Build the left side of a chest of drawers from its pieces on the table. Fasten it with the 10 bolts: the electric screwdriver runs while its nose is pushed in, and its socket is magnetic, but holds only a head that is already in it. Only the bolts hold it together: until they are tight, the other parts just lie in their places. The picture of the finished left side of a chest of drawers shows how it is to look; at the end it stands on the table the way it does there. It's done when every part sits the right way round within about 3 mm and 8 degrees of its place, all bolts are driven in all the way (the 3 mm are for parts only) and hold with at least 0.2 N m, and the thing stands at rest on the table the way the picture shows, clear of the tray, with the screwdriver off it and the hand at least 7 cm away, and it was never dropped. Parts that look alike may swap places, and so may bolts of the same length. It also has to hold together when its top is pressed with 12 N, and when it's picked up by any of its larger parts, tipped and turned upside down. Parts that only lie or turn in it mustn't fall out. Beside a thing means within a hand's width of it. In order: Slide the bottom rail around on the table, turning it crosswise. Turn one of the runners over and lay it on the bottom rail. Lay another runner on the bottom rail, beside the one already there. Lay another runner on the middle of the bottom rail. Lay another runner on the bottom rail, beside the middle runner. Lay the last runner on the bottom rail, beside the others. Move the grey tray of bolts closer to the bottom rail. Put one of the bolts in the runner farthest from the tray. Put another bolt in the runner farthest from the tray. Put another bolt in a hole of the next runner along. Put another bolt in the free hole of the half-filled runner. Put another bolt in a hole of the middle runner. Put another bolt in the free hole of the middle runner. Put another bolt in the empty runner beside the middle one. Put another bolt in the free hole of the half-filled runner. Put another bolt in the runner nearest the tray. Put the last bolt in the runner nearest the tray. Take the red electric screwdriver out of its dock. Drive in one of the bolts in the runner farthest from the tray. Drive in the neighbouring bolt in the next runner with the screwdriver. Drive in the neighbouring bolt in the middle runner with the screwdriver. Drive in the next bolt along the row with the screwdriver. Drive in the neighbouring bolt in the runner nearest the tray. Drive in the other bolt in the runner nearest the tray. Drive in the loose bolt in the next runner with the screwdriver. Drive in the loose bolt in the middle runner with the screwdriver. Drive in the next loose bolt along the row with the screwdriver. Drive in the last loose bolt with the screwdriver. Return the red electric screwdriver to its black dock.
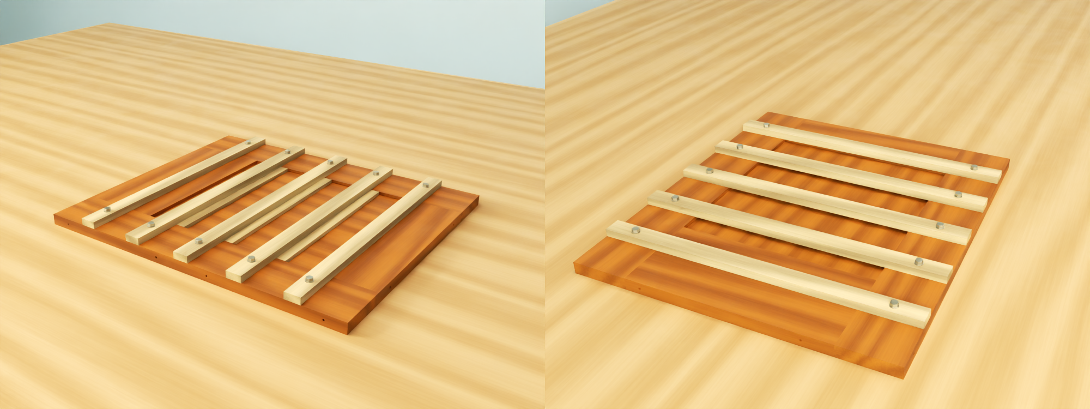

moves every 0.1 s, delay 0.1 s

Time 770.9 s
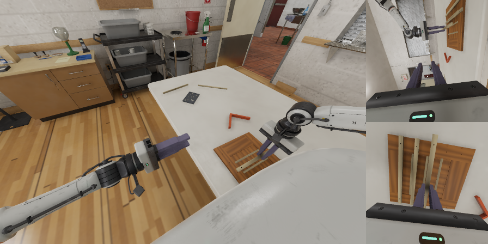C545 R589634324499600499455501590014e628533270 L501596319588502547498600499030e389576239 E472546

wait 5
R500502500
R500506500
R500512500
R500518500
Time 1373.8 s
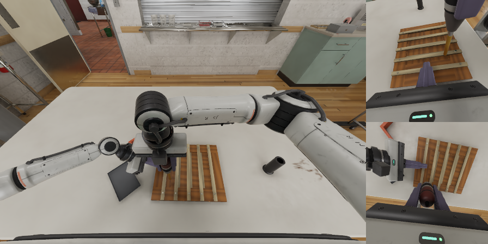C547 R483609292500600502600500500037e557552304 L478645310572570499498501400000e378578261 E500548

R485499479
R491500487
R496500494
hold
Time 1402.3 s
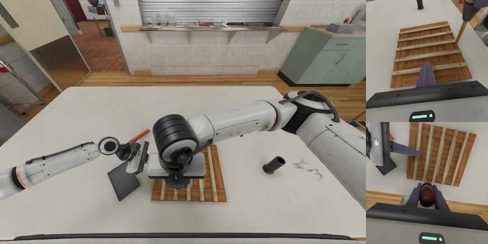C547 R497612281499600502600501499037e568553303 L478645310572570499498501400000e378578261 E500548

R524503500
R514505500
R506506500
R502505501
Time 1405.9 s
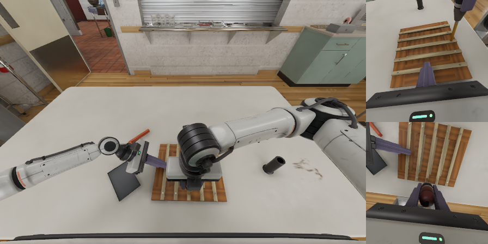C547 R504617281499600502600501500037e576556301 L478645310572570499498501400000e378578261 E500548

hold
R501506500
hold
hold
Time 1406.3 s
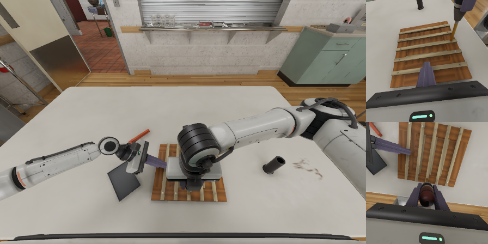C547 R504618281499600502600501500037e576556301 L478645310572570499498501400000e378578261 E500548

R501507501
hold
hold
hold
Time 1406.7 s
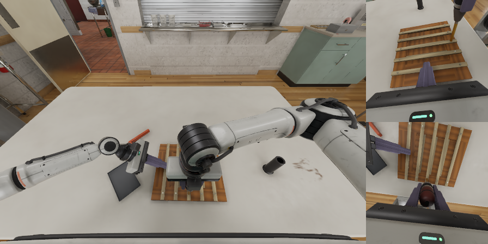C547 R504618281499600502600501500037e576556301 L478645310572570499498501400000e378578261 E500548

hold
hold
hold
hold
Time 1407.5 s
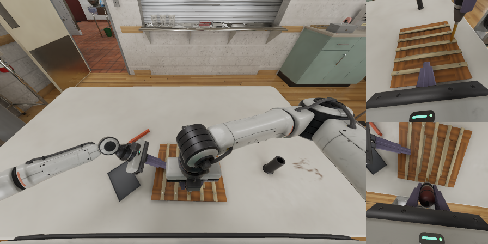C547 R504618281499600502600501500037e575556301 L478645310572570499498501400000e378578261 E500548

hold
hold
hold
hold
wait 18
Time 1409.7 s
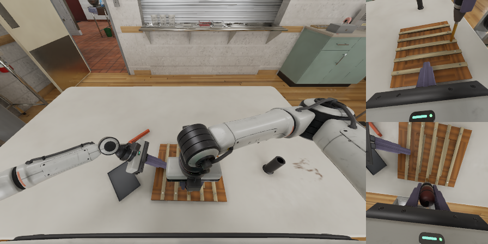C547 R504618281499600502600501500037e575556301 L478645310572570499498501400000e378578261 E500548

hold
hold
hold
hold
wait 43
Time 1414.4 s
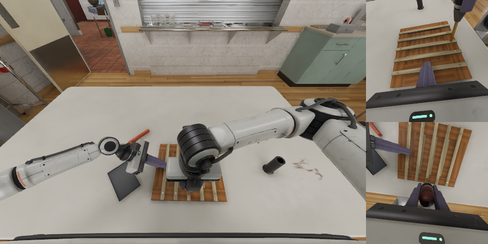C547 R504618281499600502600501500037e575556301 L478645310572570499498501400000e378578261 E500548

hold
hold
hold
hold
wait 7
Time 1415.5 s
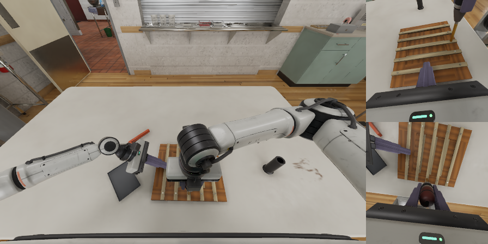C547 R504618281499600502600501500037e576556301 L478645310572570499498501400000e378578261 E500548

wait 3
R501504500
R501501500
R500497500
R501493500
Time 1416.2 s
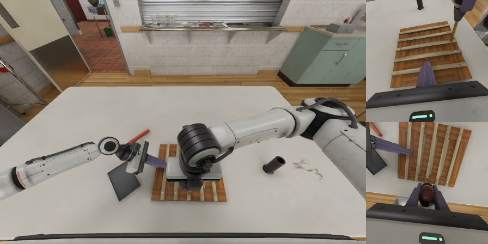C547 R504617281499600502600501500037e575556301 L478645310572570499498501400000e378578261 E500548

R503488500
R507484500
R516490500
R524496500
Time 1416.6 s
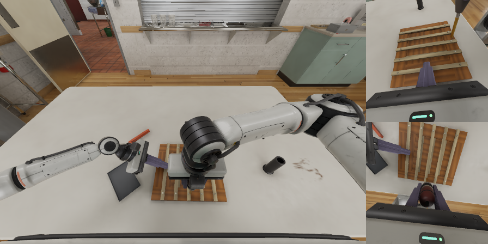C547 R508612281499600502600501500037e579553301 L478645310572570499498501400000e378578261 E500548

R527500500
R523503500
R514505500
R506506500
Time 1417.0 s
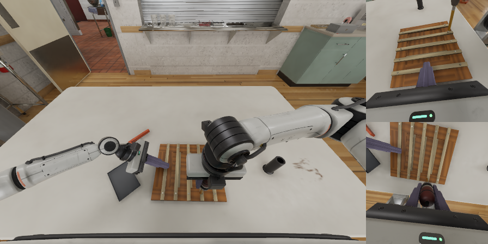C547 R517613281499600502600501499037e588553297 L478645310572570499498501400000e377578261 E500548

R501505501
R499504501
R499504501
R500504500
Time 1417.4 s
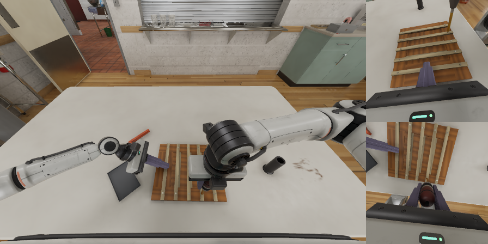C547 R517615281499600502600501500037e590554297 L478645310572570499498501400000e378578261 E500548

R500505500
R500506500
R500506500
R500506500
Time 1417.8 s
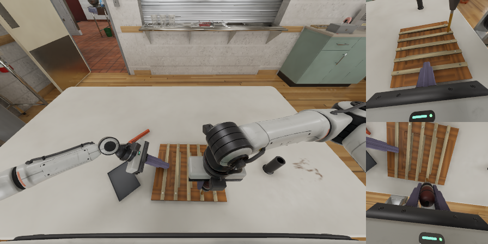C547 R517616281499600502600501500037e590555296 L478645310572570499498501400000e378578261 E500548

hold
R500505500
hold
hold
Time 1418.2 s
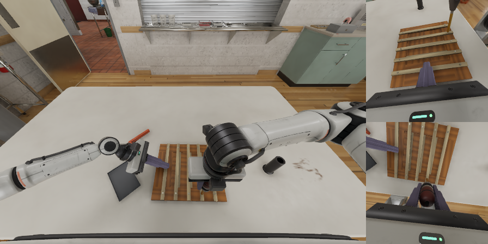C547 R517617281499600502600501500037e590555297 L478645310572570499498501400000e378578261 E500548

hold
R500505500
hold
hold
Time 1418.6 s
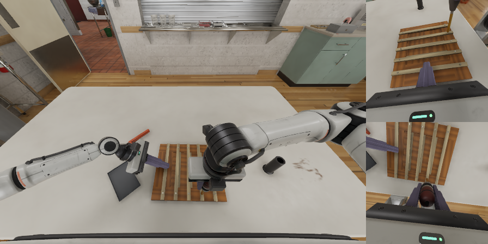C547 R517617281499600502600501500037e590555297 L478645310572570499498501400000e378578261 E500548

R500505500
hold
R500505500
hold
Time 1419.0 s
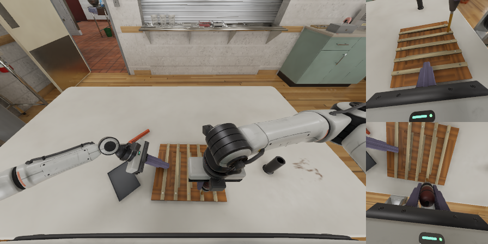C547 R517617281499600502600501500037e590555297 L478645310572570499498501400000e378578261 E500548

R500505500
R500506500
hold
hold
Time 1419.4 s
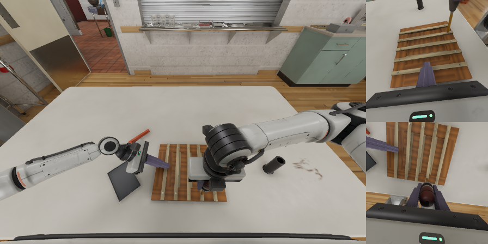C547 R517617281499600502600501500037e590555297 L478645310572570499498501400000e378578261 E500548

hold
R500506500
hold
hold
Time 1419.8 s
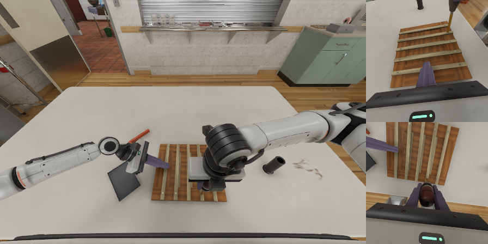C547 R517617281499600502600501500037e590555297 L478645310572570499498501400000e378578261 E500548

hold
R500506500
hold
hold
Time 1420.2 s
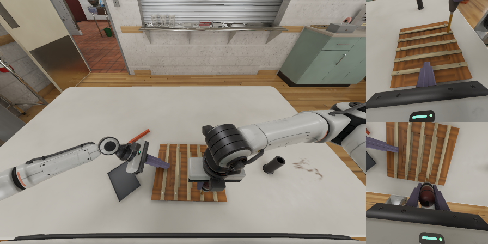C547 R517617281499600502600501500037e590555297 L478645310572570499498501400000e378578261 E500548

R500506500
hold
R500506500
hold
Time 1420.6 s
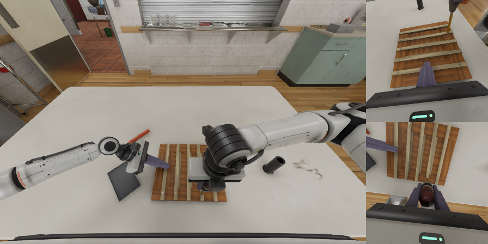C547 R517617281499600502600501500037e590555296 L478645310572570499498501400000e378578261 E500548

R500506500
hold
R500506500
hold
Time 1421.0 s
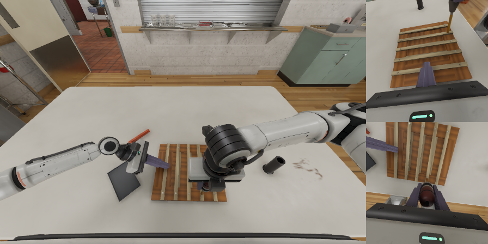C547 R517618281499600502600501500037e590556296 L478645310572570499498501400000e378578261 E500548

R500506500
hold
R500506500
hold
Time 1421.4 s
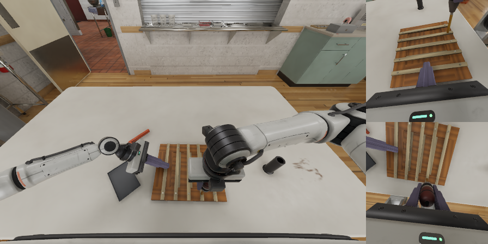C547 R517618281499600502600501500037e590556296 L478645310572570499498501400000e378578261 E500548

R500507500
hold
hold
hold
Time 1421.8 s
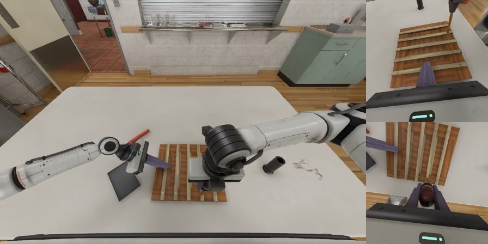C547 R517618281499600502600501500037e590556297 L478645310572570499498501400000e378578261 E500548

hold
hold
hold
hold
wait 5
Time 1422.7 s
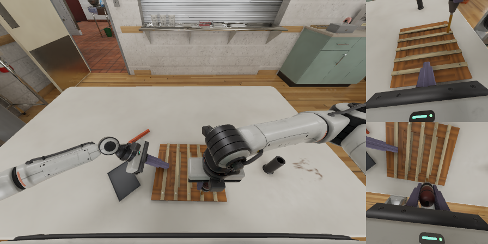C547 R517618281499600502600501500037e590556296 L478645310572570499498501400000e378578261 E500548

hold
hold
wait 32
R500505500
R500503500
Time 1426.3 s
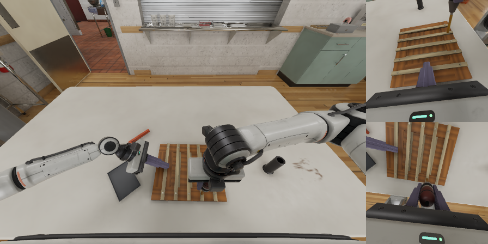C547 R517618281499600502600501500037e590556296 L478645310572570499498501400000e378578261 E500548

R500499500
R500495500
R501491500
R502486501
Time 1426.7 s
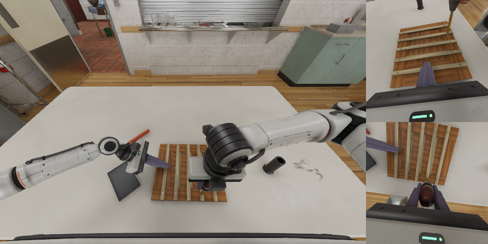C547 R517616281499600502600501500037e590555296 L478645310572570499498500400000e378578261 E500548

R509486501
R518491500
R525497500
R527501500
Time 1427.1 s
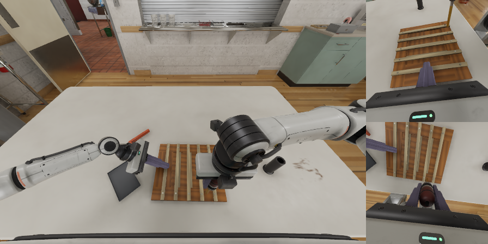C547 R523612281499600502600501500037e594552295 L478645310572570499498501400000e378578261 E500548

R522504500
R513506500
R505506500
R501505500
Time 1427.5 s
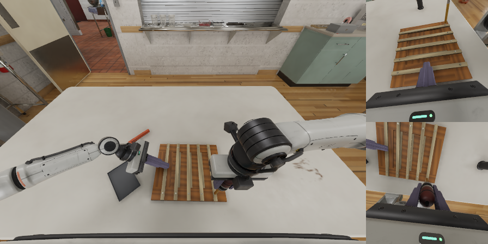C547 R531614280499600502600501499037e605552288 L478645310572570499498501400000e377578261 E500548

R500504500
R500504500
R500505500
R500506501
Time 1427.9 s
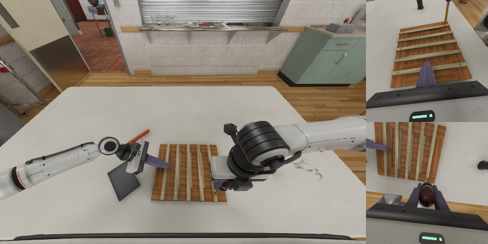C547 R531615280499600502600501500037e605553287 L478645310572570499498501400000e378578261 E500548

R500506501
R500506501
R500506500
hold
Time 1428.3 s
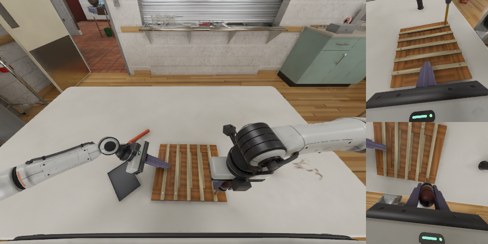C547 R531617281499600502600501500037e605554287 L478645310572570499498501400000e378578261 E500548

hold
R500505501
hold
hold
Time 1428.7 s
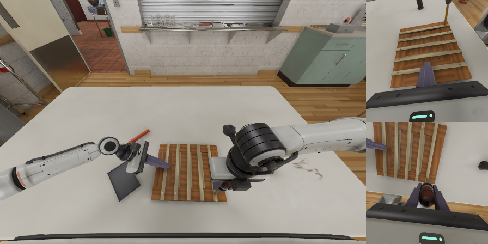C547 R531617281499600502600501500037e605554287 L478645310572570499498501400000e378578261 E500548

hold
hold
hold
R501505500
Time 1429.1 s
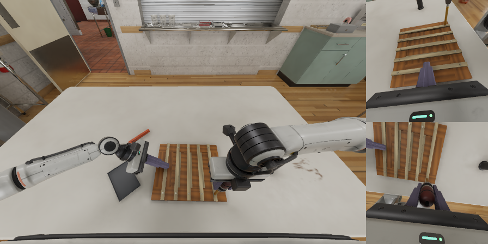C547 R531617281499600502600501500037e605554287 L478645310572570499498501400000e378578261 E500548

hold
R500505500
hold
hold
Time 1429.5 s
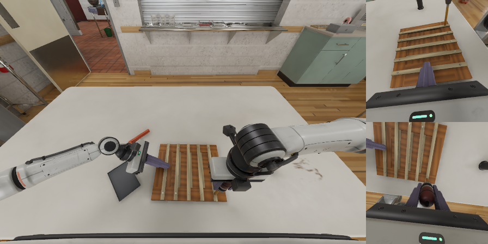C547 R531617281499600502600501500037e605554287 L478645310572570499498501400000e378578261 E500548

hold
R501505501
hold
R500505501
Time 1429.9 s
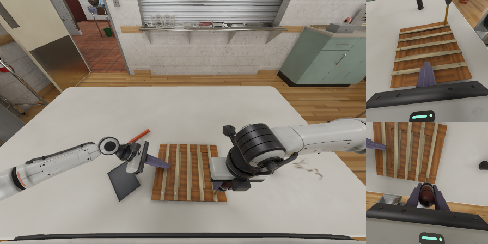C547 R531617281499600502600501500037e605554287 L478645310572570499498501400000e378578261 E500548

hold
R500505500
hold
hold
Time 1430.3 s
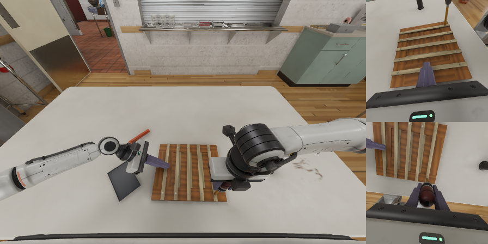C547 R531617281499600502600501500037e605554287 L478645310572570499498501400000e378578261 E500548

R501506501
hold
hold
hold
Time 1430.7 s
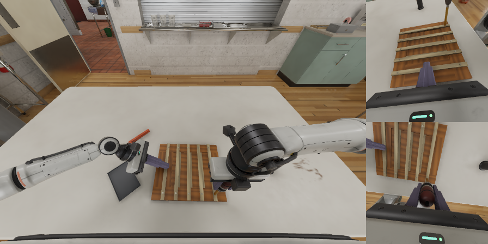C547 R531617281499600502600501500037e605554287 L478645310572570499498501400000e378578261 E500548

hold
hold
hold
R500506500
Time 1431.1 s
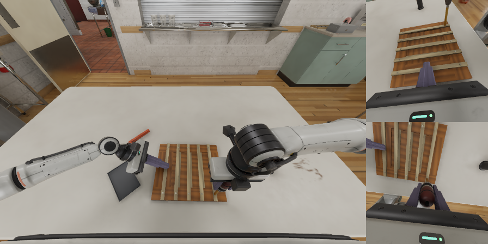C547 R531618281499600502600501500037e605554287 L478645310572570499498501400000e378578261 E500548

hold
hold
hold
hold
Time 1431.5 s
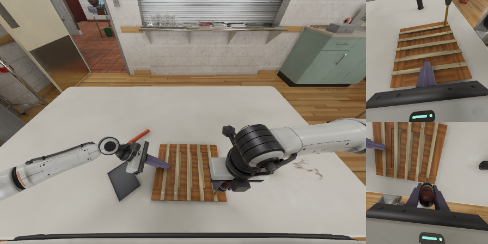C547 R531618281499600502600501500037e605554287 L478645310572570499498501400000e378578261 E500548

hold
R501506501
hold
hold
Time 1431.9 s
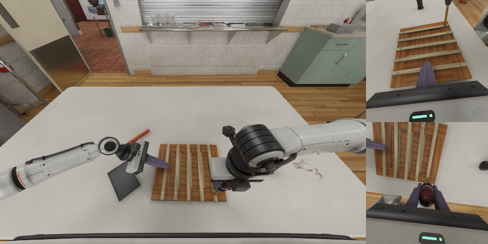C547 R531618281499600502600501500037e605554287 L478645310572570499498501400000e378578261 E500548

R500506500
hold
hold
hold
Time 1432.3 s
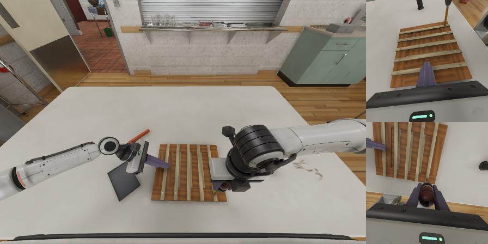C547 R531618281499600502600501500037e605555287 L478645310572570499498501400000e378578261 E500548

hold
hold
hold
hold
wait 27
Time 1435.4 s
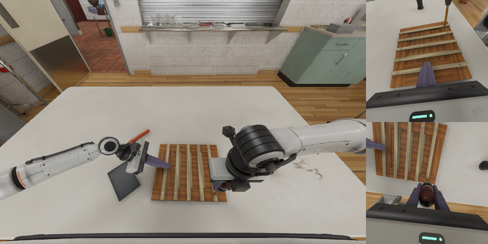C547 R531618281499600502600501500037e605555287 L478645310572570499498501400000e378578261 E500548

hold
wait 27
R501503501
R501499501
R501492501
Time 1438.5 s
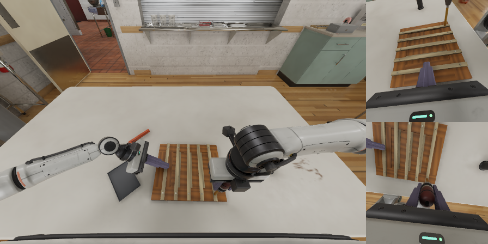C547 R531618281499600502600501500037e605554287 L478645310572570499498501400000e378578261 E500548

R501487502
R504481508
R506479514
R510482523
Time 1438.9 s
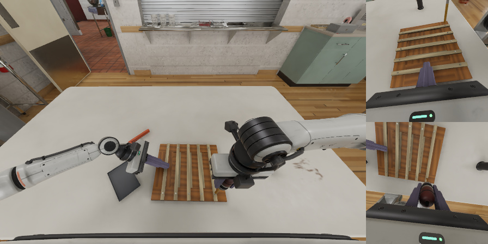C547 R532612282499600502600501500037e606551287 L478645310572570499498501400000e378578261 E500548

R514487530
R518489537
R520490542
R520491542
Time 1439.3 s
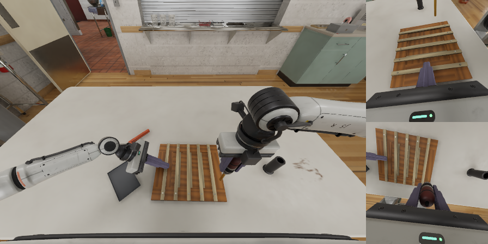C547 R538606294499600501600501500037e611547283 L478645310572570499498501400000e378578261 E500548

R519491541e505491496
R519490542
R521490541
R525490534
